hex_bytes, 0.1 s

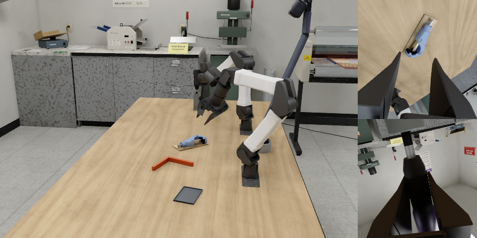R 116 521 2429, -30 18 94, -95 1 -31, 29. L 100 494 1579, -28 83 49, -68 -53 50, 45. Camera 693, 0 30 95, 100 0 0

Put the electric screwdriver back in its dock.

865801814800800800BDB80080080080080080064E
